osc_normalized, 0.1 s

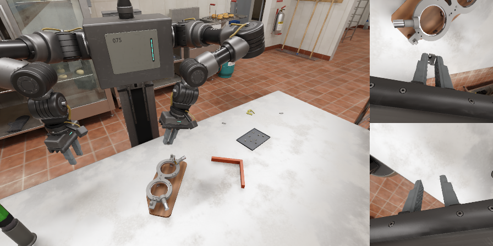R 431 -299 153, 0 2 -100, 89 -46 -1, 32. L 453 29 131, 0 -36 -93, 6 -93 36, 14. Base. Camera 1018 -119 642, -75 29 -59, 38 93 -2

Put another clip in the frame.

[0.000, 0.000, 0.000, 0.000, 0.000, 0.000, 0.42, 0.020, 0.003, -0.027, 0.102, 0.072, 0.240, 0.80, 0.000, 0.000, 0.000]
